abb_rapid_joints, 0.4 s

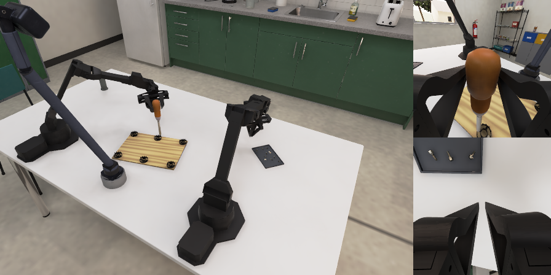R joints 4 29 80 12 72 -54, 535 -399 824, -2 19 -98, -81 58 13, 9. L joints 39 36 76 83 88 67, 321 1 958, -64 -76 -13, -77 64 -1, 37. Camera -491 -757 1633, 68 40 -62, 52 -86 0
T_ROB_R: MoveAbsJ [3.9,28.9,80.3,11.7,71.7,-53.8], vmax, fine, tool0;
T_ROB_R: g_MoveTo 9.0;
T_ROB_L: MoveAbsJ [38.8,35.6,76.5,82.8,88.2,67.2], vmax, fine, tool0;
T_ROB_L: g_MoveTo 36.6;

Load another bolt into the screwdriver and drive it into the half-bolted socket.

T_ROB_R: MoveAbsJ [-0.4,30.4,78.5,2.3,71.7,-62.6], vmax, fine, tool0;
T_ROB_L: g_MoveTo 32.4;
